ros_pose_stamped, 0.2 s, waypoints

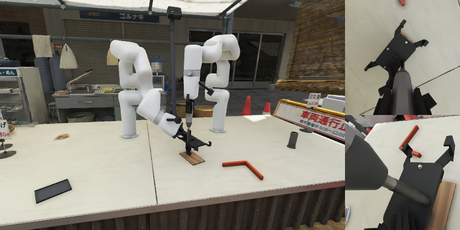R 389 -22 129, 22 82 -52, 60 -54 -60, 0. L 426 -10 285, 0 -1 -100, 87 -50 1, 30. Camera 1206 -245 491, -94 18 -29, 18 98 2
right_pose: {position: {x: 0.3895, y: -0.0216, z: 0.1287}, orientation: {x: -0.841, y: -0.230, z: -0.247, w: 0.423}}
right_gripper: {position: 0.0000}
left_pose: {position: {x: 0.4260, y: -0.0102, z: 0.2851}, orientation: {x: 0.866, y: 0.499, z: 0.000, w: 0.004}}
left_gripper: {position: 0.0299}

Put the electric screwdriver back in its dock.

right_pose: {position: {x: 0.3875, y: -0.0222, z: 0.1239}, orientation: {x: -0.844, y: -0.233, z: -0.243, w: 0.419}}
right_gripper: {position: 0.0140}
left_pose: {position: {x: 0.4261, y: -0.0103, z: 0.2951}, orientation: {x: 0.868, y: 0.496, z: 0.000, w: 0.006}}
left_gripper: {position: 0.0000}
